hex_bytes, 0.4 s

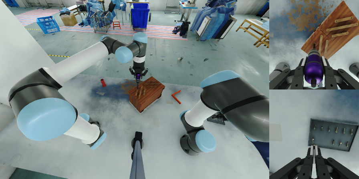R 714 787 281, -6 100 5, 99 7 -12, 2. L 27 491 498, -1 100 -1, 99 1 -15, 36. Camera 856, 0 80 60, 100 0 0

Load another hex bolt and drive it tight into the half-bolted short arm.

8AE56E7079A78E058AFFF80D7F4825800800800B2F
